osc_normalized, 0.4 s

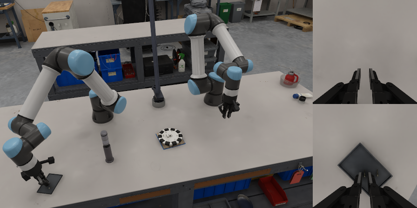R 578 -702 33, -8 15 -98, 90 43 0, 13. L 421 331 149, 0 -1 -100, 0 -100 1, 20. Camera 1388 -263 958, -82 14 -56, 20 98 -4

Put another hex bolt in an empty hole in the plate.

[-0.003, 0.003, -0.028, 0.002, -0.006, 0.000, 0.70, 0.000, 0.000, 0.000, 0.000, 0.000, 0.000, 0.53]
